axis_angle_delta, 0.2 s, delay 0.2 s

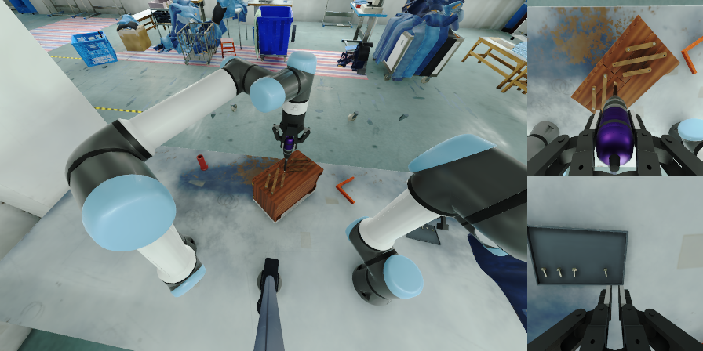R 360 -659 70, 2 9 -100, 5 99 9, 9. L 425 -12 391, -1 1 -100, 0 -100 -1, 35. Camera -87 11 856, 60 9 -80, 15 -99 0

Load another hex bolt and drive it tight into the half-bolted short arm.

right position: 0.1 -1.0 -1.2; rotation: -0.89 0.14 0.43 5.8; gripper: 0.9
left position: 0.0 0.0 0.1; gripper: 2.6
